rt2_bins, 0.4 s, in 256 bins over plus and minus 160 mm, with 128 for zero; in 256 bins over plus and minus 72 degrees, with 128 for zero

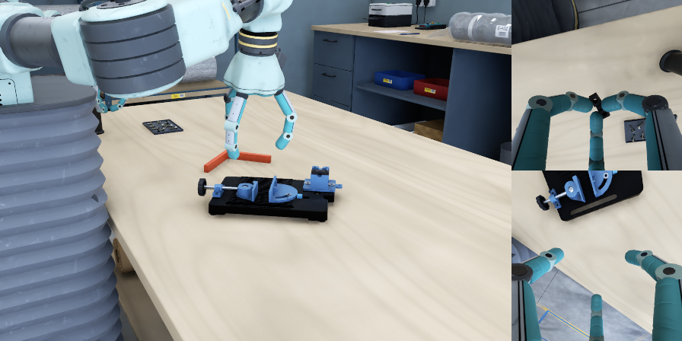R 409 -364 198, -1 17 -99, 10 -98 -17, 92, tips 0 -59 147, 45 26 147, -44 25 147. L 320 366 102, 0 -1 -100, -32 95 -1, 13, tips 0 16 132, 12 -7 132, -12 -7 132. Base. Camera 48 -1094 438, 43 84 -34, 89 -46 -1

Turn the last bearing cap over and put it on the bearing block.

0 131 168 125 149 133 119 147 128 136 128 118 122 118 138 122 117 127 127 205 128 128 128 235 128 128 128 128 128 128 128 128 128 128 128 128
